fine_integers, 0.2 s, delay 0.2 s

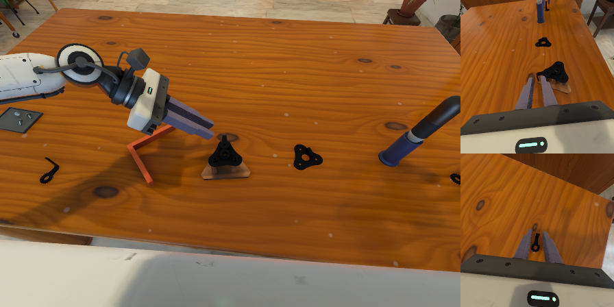R 404 -556 40, 11 -49 -87, -97 -23 0, 29. L 455 80 71, 8 -75 -66, -99 -11 0, 21. Base. Head 4 57. Camera 140 5 454, 54 4 -84, 6 -100 0
40355,-55591,3952,21589,-17142,5767,2875,45479,7958,7107,18235,-16331,8222,2065,0,0,0,643,9936

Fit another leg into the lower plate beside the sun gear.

40357,-55575,3954,21601,-17147,5774,0,45477,7957,7106,18235,-16333,8221,2065,-4,1,0,642,9932
